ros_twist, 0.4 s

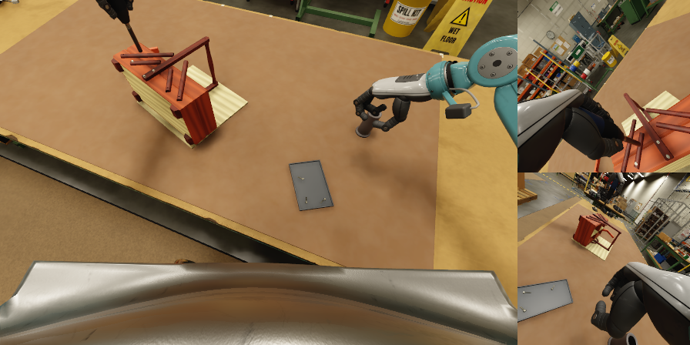R 472 -244 947, -12 12 -99, 69 72 0, 4, tips 18 33 107, 18 61 108, 6 43 74. L 684 319 1084, 7 4 -100, -85 53 -4, 24, tips 20 -17 124, 25 -58 126, 6 -55 126. Base. Camera 128 2 1354, 46 1 -89, 2 -100 0

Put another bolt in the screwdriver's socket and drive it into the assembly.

right_twist: {linear: {x: -0.056, y: 0.079, z: -0.085}, angular: {x: 0.04, y: 0.03, z: 0.41}}
right_gripper: {position: 0.004}
right_thumb: {thumb_x: 0.000, thumb_y: 0.000, thumb_z: 0.000}
right_index: {index_x: 0.000, index_y: 0.000, index_z: 0.000}
right_middle: {middle_x: 0.000, middle_y: 0.000, middle_z: 0.000}
left_twist: {linear: {x: -0.068, y: -0.192, z: 0.010}, angular: {x: 0.00, y: -0.02, z: -0.57}}
left_gripper: {position: 0.009}
left_thumb: {thumb_x: 0.000, thumb_y: 0.000, thumb_z: 0.000}
left_index: {index_x: 0.000, index_y: 0.000, index_z: 0.000}
left_middle: {middle_x: 0.000, middle_y: 0.000, middle_z: 0.000}
cmd_vel: {linear: {x: 0.000, y: 0.000}, angular: {z: 0.000}}
